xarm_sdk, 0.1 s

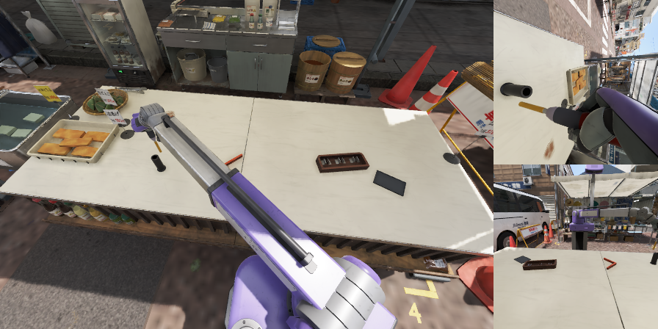R 613 710 1038, 66 11 -74, -27 96 -10, 4, tips 15 40 119, 21 62 123, 4 56 121, -12 57 120, -28 58 108. Base. Head 8 54. Camera 29 184 1653, 58 8 -81, 14 -99 0
arm.set_servo_cartesian([613.0, 709.9, 1038.4, -172.3, 41.6, -159.1])
arm.set_gripper_position(37)
arm.move_thumb(14.6, 40.3, 119.3)
arm.move_index(20.8, 62.3, 122.7)
arm.move_middle(4.3, 56.4, 120.8)
arm.move_ring(-12.1, 56.8, 119.7)
arm.move_little(-27.7, 58.2, 107.7)
base.move(0.0, 0.0, 0.0)
head.move(7.8, 54.0)

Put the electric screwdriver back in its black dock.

arm.set_servo_cartesian([601.1, 738.9, 1037.5, -172.8, 42.1, -158.5])
arm.set_gripper_position(0)
arm.move_thumb(15.9, 48.8, 115.9)
arm.move_index(20.9, 54.6, 120.9)
arm.move_ring(-12.1, 56.7, 119.7)
arm.move_little(-27.6, 58.1, 107.8)
